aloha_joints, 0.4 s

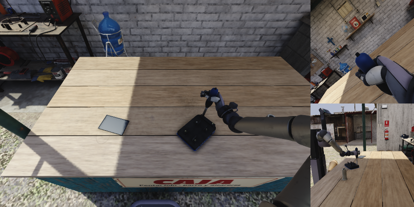R joints 117 54 14 97 -73 51 93, 584 -232 199, 50 87 1, 87 -50 -6, 0, tips 12 40 101, 17 37 103, 4 39 102, -10 41 100. Torso joints 754. Base. Head 0 50. Camera 126 -2 663, 64 0 -76, 0 -100 0
[2.045, 0.942, 0.245, 1.687, -1.271, 0.897, 1.624, 0.00, 0.012, 0.040, 0.101, 0.017, 0.037, 0.103, 0.004, 0.039, 0.102, -0.010, 0.041, 0.100, 0.754, 0.000, 0.000, 0.000, -0.001, 0.871]

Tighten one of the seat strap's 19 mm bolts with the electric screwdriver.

[2.022, 0.937, 0.254, 1.676, -1.270, 0.909, 1.630, 0.00, 0.024, 0.063, 0.088, 0.015, 0.015, 0.087, 0.004, 0.034, 0.099, -0.010, 0.041, 0.100, 0.754, 0.000, 0.000, 0.000, 0.000, 0.871]
